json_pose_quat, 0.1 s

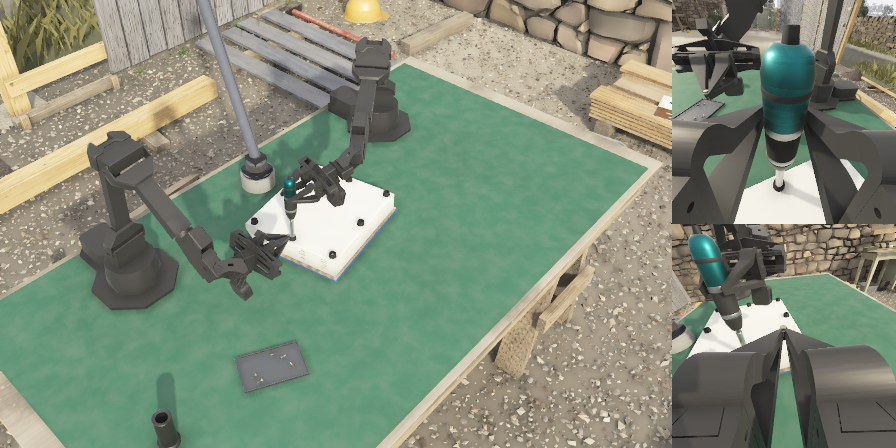R 376 -235 178, 2 98 -22, 100 -3 -3, 2. L 293 -143 202, -23 -94 -23, -97 24 1, 31. Camera 1256 -977 1271, -51 53 -67, 73 69 -1
{"right": {"position": [0.376, -0.235, 0.178], "rotation": [0.443, -0.565, -0.539, -0.440], "gripper": 0.002}, "left": {"position": [0.293, -0.143, 0.202], "rotation": [0.490, 0.486, -0.616, 0.380], "gripper": 0.031}}

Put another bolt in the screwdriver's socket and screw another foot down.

{"right": {"position": [0.368, -0.216, 0.189], "rotation": [0.465, -0.537, -0.523, -0.472], "gripper": 0.000}, "left": {"gripper": 0.027}}
